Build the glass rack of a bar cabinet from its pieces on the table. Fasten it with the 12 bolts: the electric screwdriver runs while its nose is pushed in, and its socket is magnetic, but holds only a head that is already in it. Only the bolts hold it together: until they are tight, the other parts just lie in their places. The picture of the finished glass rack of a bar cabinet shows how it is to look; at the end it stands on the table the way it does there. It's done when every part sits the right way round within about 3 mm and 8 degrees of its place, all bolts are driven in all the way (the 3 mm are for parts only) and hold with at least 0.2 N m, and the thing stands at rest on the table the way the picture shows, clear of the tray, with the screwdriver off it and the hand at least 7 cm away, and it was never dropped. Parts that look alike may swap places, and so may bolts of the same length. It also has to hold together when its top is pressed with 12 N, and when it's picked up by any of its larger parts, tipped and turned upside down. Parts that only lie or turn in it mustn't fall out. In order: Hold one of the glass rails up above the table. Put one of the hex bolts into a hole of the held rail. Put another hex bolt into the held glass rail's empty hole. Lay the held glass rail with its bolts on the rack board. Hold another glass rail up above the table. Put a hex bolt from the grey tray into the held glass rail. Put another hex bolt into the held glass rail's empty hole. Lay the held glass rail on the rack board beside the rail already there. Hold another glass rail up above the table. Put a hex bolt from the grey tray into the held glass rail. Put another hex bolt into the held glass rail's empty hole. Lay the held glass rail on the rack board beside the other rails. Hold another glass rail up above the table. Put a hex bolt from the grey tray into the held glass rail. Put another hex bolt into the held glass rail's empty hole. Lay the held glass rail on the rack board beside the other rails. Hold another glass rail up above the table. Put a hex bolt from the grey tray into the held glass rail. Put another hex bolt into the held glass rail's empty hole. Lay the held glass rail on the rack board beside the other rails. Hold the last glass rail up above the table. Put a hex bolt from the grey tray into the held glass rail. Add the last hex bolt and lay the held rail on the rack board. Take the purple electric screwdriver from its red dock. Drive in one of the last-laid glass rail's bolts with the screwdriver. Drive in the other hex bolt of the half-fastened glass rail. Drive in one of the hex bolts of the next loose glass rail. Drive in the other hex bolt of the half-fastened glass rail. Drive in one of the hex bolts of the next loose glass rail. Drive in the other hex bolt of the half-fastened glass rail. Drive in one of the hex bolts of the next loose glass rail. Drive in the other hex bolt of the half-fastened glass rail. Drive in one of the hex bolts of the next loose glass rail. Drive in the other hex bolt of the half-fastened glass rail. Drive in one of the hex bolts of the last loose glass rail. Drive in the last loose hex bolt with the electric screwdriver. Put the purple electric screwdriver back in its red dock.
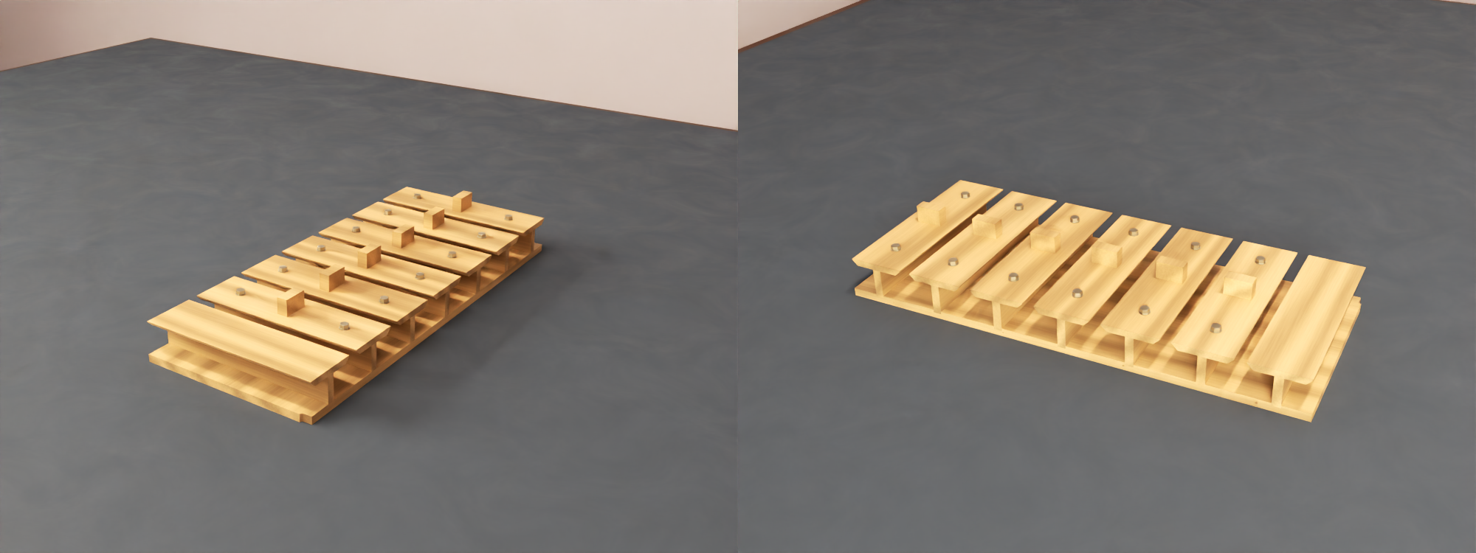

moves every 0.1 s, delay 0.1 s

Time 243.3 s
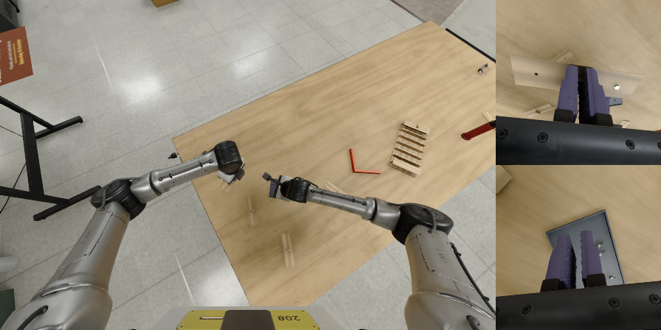C568 R535697303472594522522484596010e615619262 L488665306500600500558500581006e411624275 E500569

R513519503488487496500
R506513501493493498500
R502507500497497499500
hold
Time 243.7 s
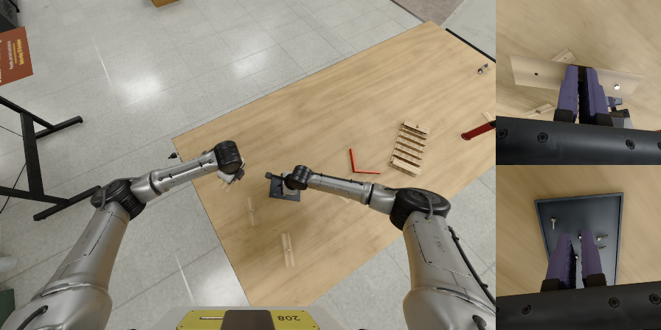C568 R540704304475597502505499600010e612618266 L488665306500600500558500581006e412624275 E500569

hold
hold
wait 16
R500501500
R497503500500499500500
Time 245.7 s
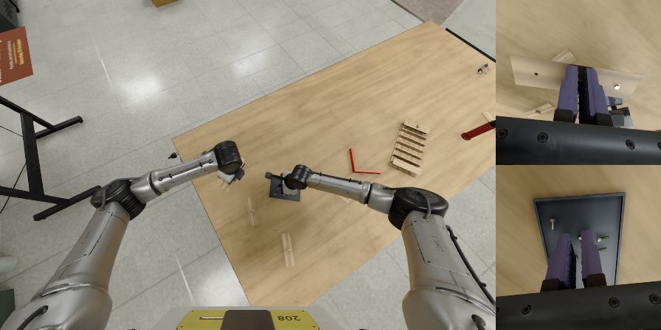C568 R540704304476597502505499600010e611618266 L488665306500600500558500581006e412624275 E500569

R493506500500498501500
R490508500500497501500
R490508500500497501500
R494507501
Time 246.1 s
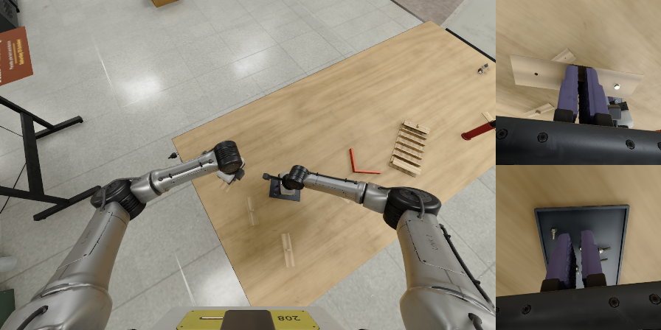C568 R537707304475597501502499600010e608620267 L487665306500600500558500581006e412624275 E500569

R497506500500499500500
R500504500
R500503500
R500502500
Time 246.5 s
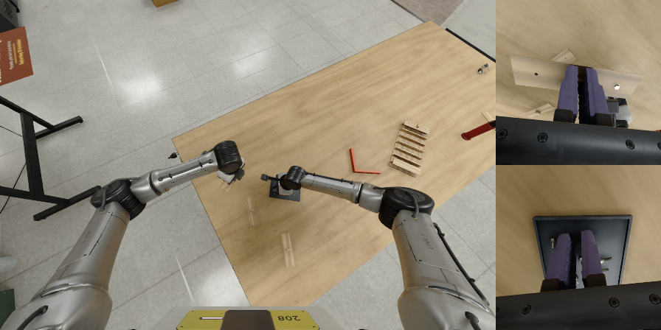C568 R536709304475597501501499600010e607621267 L488665306500600500558500581006e412624275 E500569

R500502500500500500496
hold
hold
hold
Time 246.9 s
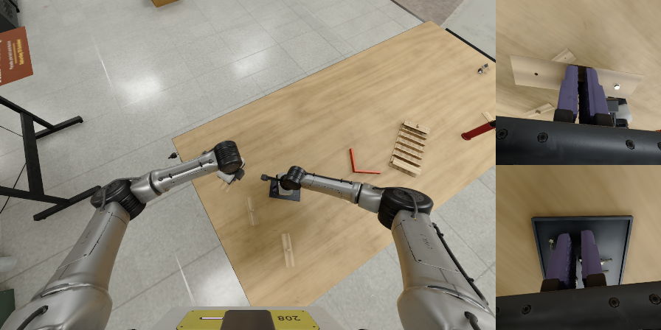C568 R536710304475597501501499600007e606621267 L488665306500600500558500581006e412624275 E500569

hold
R500496500
R500492500
R500492500
hold
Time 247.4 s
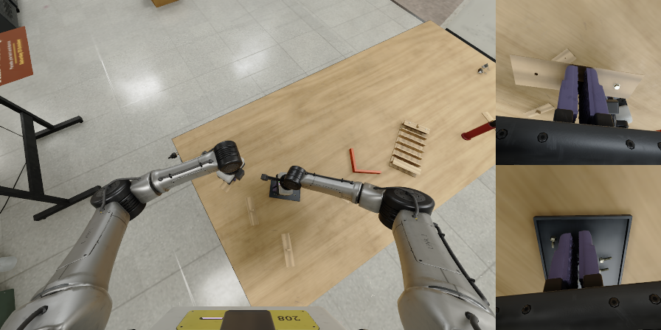C568 R536708304475597501501499600006e608620267 L488665306500600500558500581006e412624275 E500569

hold
hold
Re500518482
hold
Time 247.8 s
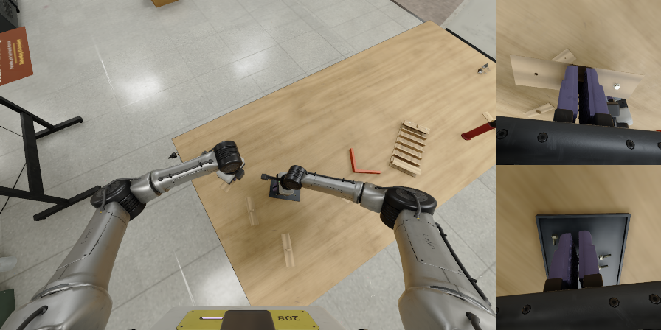C568 R536707305474597501501499600006e608623265 L488664306500600500558500581006e412624275 E500569

hold
hold
hold
hold
